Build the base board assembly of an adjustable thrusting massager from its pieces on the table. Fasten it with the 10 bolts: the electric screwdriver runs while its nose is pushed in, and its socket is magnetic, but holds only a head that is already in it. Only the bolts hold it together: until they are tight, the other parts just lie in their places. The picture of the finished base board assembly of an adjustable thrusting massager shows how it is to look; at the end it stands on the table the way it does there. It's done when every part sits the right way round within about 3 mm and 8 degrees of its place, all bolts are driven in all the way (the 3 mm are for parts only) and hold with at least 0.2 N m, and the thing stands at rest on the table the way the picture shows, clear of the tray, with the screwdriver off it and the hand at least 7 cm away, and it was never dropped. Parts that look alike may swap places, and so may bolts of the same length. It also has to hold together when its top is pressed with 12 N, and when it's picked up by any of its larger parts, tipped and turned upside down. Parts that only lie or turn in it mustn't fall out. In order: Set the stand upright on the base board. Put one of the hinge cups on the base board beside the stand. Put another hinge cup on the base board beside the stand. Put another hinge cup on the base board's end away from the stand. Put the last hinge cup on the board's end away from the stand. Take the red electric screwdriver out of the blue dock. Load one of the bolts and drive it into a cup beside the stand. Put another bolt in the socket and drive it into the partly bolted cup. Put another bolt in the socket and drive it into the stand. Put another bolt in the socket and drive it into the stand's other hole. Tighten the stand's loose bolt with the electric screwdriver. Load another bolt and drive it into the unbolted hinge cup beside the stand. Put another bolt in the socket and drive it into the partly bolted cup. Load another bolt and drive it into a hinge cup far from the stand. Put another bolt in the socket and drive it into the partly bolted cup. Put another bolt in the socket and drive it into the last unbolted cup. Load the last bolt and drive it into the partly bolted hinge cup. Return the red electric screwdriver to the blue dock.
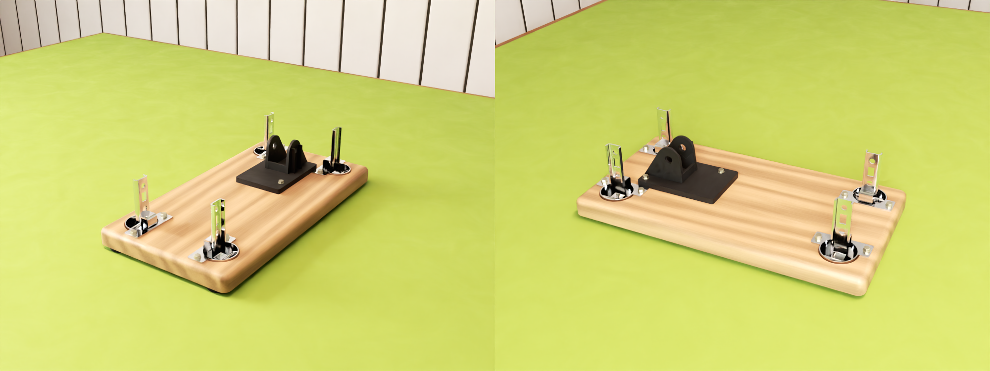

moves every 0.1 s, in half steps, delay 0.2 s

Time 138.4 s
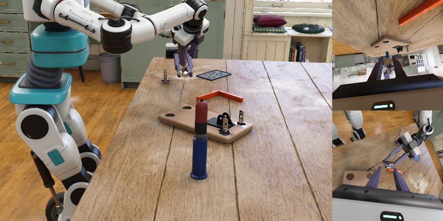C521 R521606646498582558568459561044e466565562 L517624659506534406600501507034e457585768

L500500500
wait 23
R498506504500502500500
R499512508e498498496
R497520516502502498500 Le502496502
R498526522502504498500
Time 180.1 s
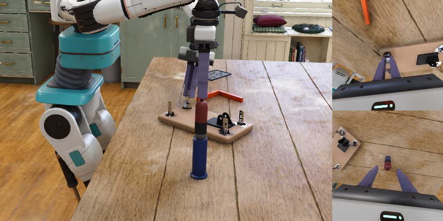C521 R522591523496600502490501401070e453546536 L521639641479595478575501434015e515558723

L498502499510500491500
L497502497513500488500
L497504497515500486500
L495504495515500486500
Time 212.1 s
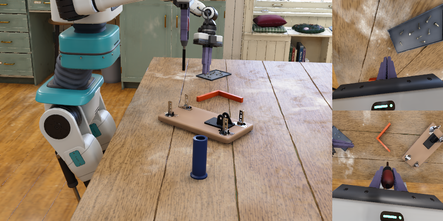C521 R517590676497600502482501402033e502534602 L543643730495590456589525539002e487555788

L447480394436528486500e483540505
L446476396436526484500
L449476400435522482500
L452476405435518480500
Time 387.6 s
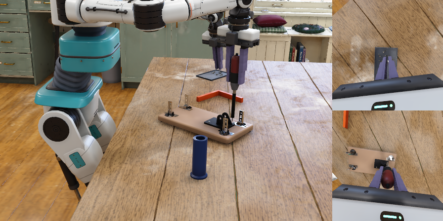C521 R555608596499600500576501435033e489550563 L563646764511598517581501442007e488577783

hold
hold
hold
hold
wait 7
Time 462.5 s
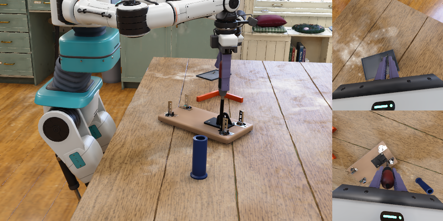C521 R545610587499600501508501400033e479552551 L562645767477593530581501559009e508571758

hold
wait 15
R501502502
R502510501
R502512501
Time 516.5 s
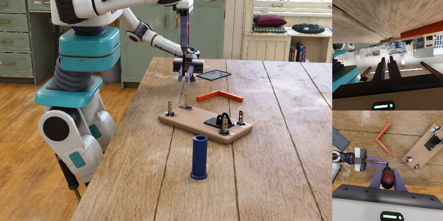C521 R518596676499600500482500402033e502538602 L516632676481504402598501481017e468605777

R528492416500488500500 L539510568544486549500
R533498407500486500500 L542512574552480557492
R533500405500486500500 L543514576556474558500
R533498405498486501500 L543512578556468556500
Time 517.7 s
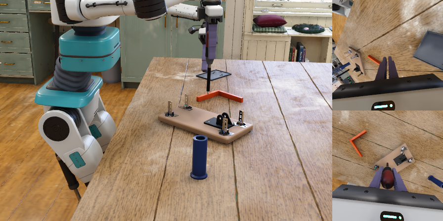C521 R538594619500600501512501401033e488542563 L544637722496582443529556578007e482573789

R534500408499486498500 L545506583547430513500
R534500410499486498500 L543506578543432507500
R533502413499486498500 L539510570540440504500
R530510424499488498500 L530518552531454500500
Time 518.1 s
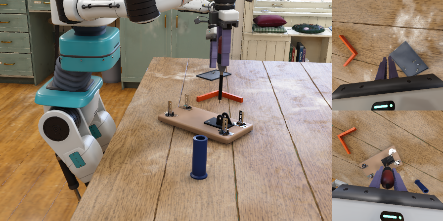C521 R546594598499600501523501403033e484543557 L556639740502597477475523594007e488569786

R520518443500490500500 L516530529518474499500
R512526468498494501500 L507532513508488500500
R507538488498498499500 L503526503
R501546498 L500516500
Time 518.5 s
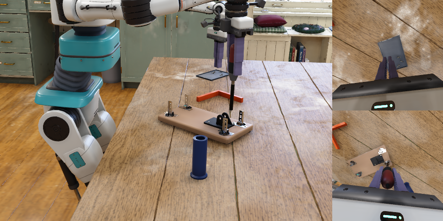C521 R552597581499600502532502405033e482545555 L563643753504600501444501583007e493568781

R500544500
R500536500
R500524500
R500512500
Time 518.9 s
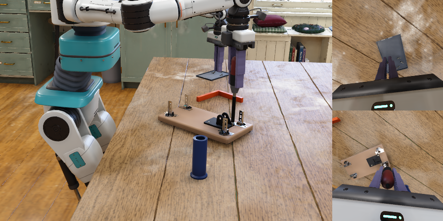C521 R553606579500600500533500406033e482549554 L563647753504600502442500582007e493570780

hold
hold
hold
hold
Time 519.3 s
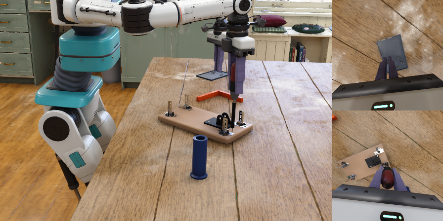C521 R553610579500600500533500406033e482551554 L563647753504600502442500582007e493570781

hold
hold
hold
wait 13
R500500500
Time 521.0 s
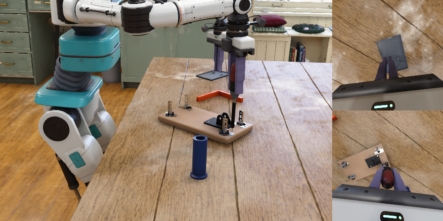C521 R553610579500600500533500406033e482551554 L563647753504600502442500582007e493570781

R500506500
R502512499
R502512499
R502506501
R503502503
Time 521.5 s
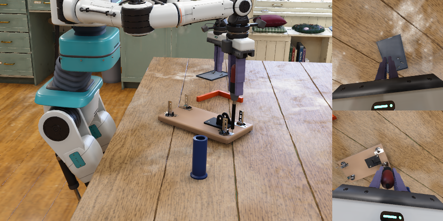C521 R553612579500600500533500406033e482551554 L563647753504600502442500582007e493570781

R499502504
R497500503
R494500500
hold
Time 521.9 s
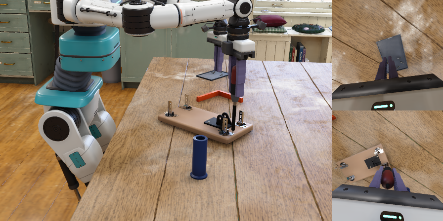C521 R553612580500600500533500406033e482552554 L563647753504600502442500582007e493570781

R497500497
R501500496
hold
R504498499
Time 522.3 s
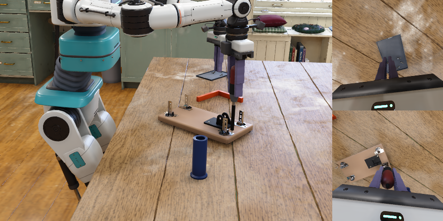C521 R552612579500600501533500406033e481552554 L563647753504600502442500582007e493570781

R504496501
hold
R501498504
hold
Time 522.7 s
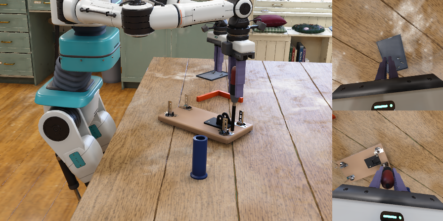C521 R553612579499600501533501406033e482552554 L563647753504600502442500582007e493570781

R499500502
hold
R498500499
R499500498
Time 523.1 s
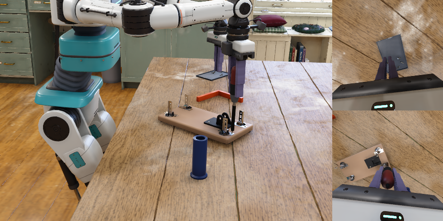C521 R553613579500600500533500406033e482552554 L563647753504600502442500582007e493570781

hold
R502500499
R502500499
R502500499
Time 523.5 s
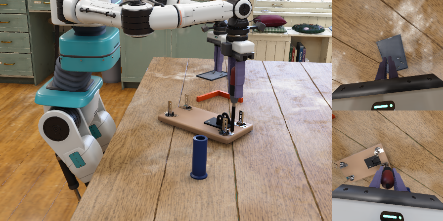C521 R553613579500600500533501406033e482552554 L563647753504600502442500582007e493570781

R502500501
hold
R500500500
hold
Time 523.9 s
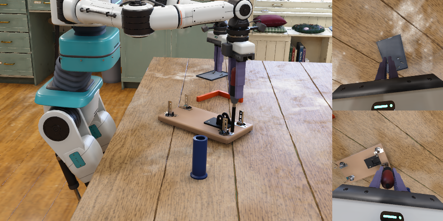C521 R553614579499600501533501406033e482552554 L563647753504600502442500582007e493570781

hold
R501498502
hold
hold
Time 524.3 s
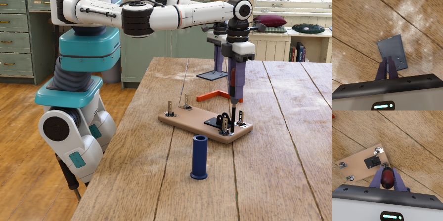C521 R553614579500600500533501406033e482552554 L563647753504600502442500582007e493570781

R500498500
Re500530500
Le499496502
hold
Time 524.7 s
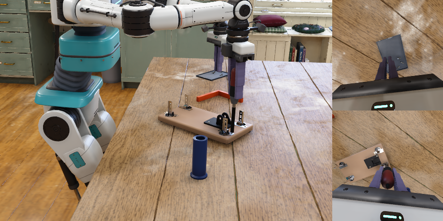C521 R553614579500600500533500406033e482552554 L563647753504600502442500582007e493570781

R500502500 L500498500
R500510500
R500508500
R500510500
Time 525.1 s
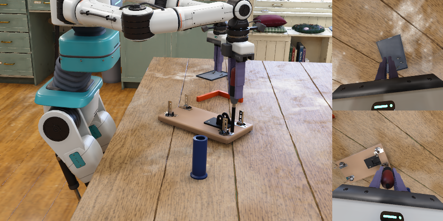C521 R553614579500600500533500406033e482555554 L563647753504600502442500582007e493569781

R500510500
R502510499
R502512499
hold
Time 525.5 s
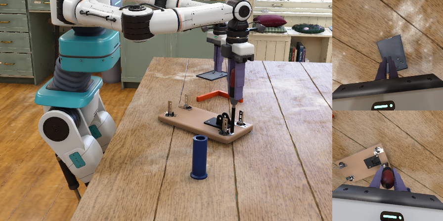C521 R553615579500600500533500406033e482555554 L563647753504600502442500582007e493569781

R500510500
R500512500
hold
hold
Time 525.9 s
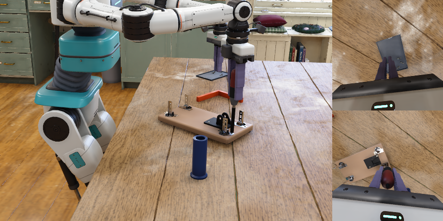C521 R553615579500600500533500406033e482555554 L563647753504600502442500582007e493569781

hold
R500512500
hold
R500512500
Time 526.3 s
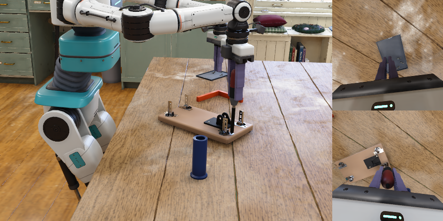C521 R553615579500600500533500406033e482556554 L563647753504600502442500582007e493569781

hold
R500512500
R500512500
hold
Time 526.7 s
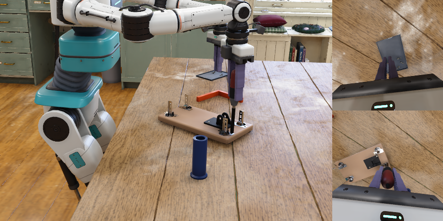C521 R553615579500600501533501406033e482556554 L563647753504600502442500582007e493569781

R499512498
hold
R499512498
hold
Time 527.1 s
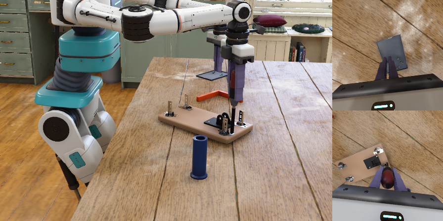C521 R553616579500600500533500406033e482556554 L563647753504600502442500582007e493569781

R500514500
hold
hold
hold
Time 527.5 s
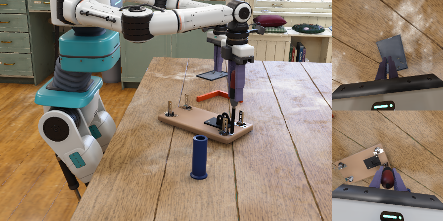C521 R553616579500600501533500406033e482556554 L563647753504600502442500582007e493569781

hold
hold
R498512499
hold
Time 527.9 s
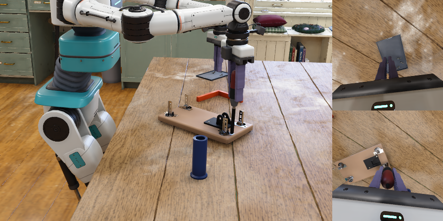C521 R553616579500600501533500406033e482556554 L563647753504600502442500582007e493569781

hold
R499512498
R499514498
hold
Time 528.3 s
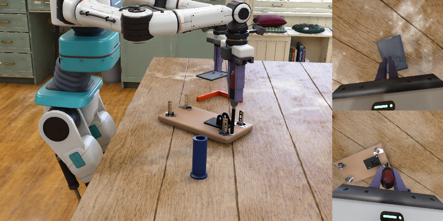C521 R553616579501600501533500406033e482556554 L563647753504600502442500582007e493569781

hold
hold
hold
R498512499
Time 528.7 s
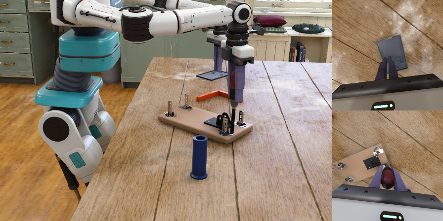C521 R553616579500600501533500406033e482556554 L563647753504600502442500582007e493569781

R498514499
hold
hold
hold
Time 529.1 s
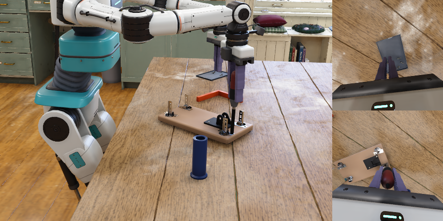C521 R553617579501600500534500406033e482556554 L563647753504600502442500582007e493569781

hold
hold
Re502538506
hold
hold
